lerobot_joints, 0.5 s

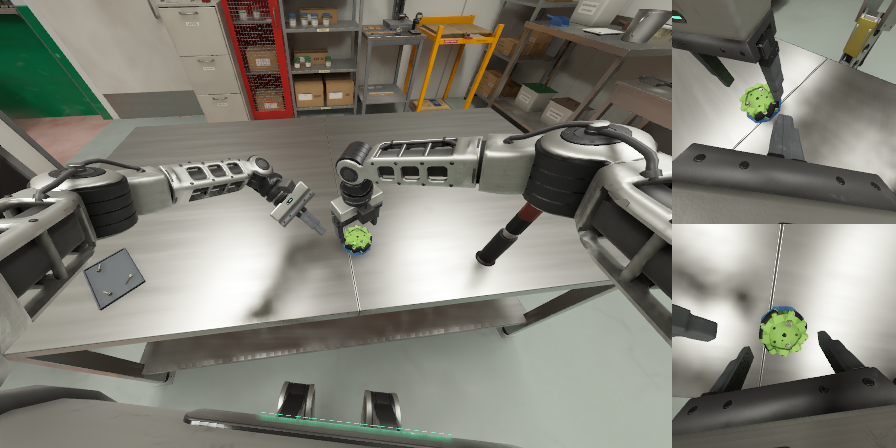R joints 84 8 -107 74 83 -74 33, 482 -17 69, 6 -8 -99, 58 -81 10, 90. L joints 69 30 -97 58 141 -68 46, 474 78 66, -29 -74 -60, -69 60 -40, 0. Torso joints 413. Base. Head 5 50. Camera 117 7 521, 64 6 -77, 9 -100 0
{"right_j1.pos": 83.8, "right_j2.pos": 7.7, "right_j3.pos": -106.7, "right_j4.pos": 73.9, "right_j5.pos": 83.4, "right_j6.pos": -74.5, "right_j7.pos": 32.9, "right_grip.pos": 82, "left_j1.pos": 69.4, "left_j2.pos": 29.8, "left_j3.pos": -96.9, "left_j4.pos": 58.5, "left_j5.pos": 140.8, "left_j6.pos": -68.5, "left_j7.pos": 45.7, "left_grip.pos": 0, "t1.pos": 412.6, "forward.pos": 0.0, "left.pos": 0.0, "turn_left.pos": 0.0, "pan.pos": 5.0, "tilt.pos": 50.1}

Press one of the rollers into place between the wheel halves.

{"right_j1.pos": 84.9, "right_j2.pos": 10.5, "right_j3.pos": -109.1, "right_j4.pos": 80.4, "right_j5.pos": 78.4, "right_j6.pos": -68.5, "right_j7.pos": -2.8, "right_grip.pos": 85, "left_j1.pos": 69.0, "left_j2.pos": 29.4, "left_j3.pos": -96.9, "left_j4.pos": 57.7, "left_j5.pos": 140.8, "left_j6.pos": -68.5, "left_j7.pos": 45.1, "left_grip.pos": 0, "t1.pos": 417.2, "forward.pos": 0.0, "left.pos": 0.0, "turn_left.pos": 0.0, "pan.pos": 5.0, "tilt.pos": 50.0}
